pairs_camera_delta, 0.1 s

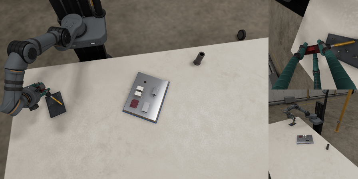R -546 -5 1020, -7 -25 97, 97 19 12, 45. Base. Camera 1002, -2 -40 -92

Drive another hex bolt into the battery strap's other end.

position x=+2 y=+3 z=-1 rotation rx=+0.6 ry=-0.1 rz=+0.6 grip=-15 | base forward=+0 left=+0 turn_left=+0.0
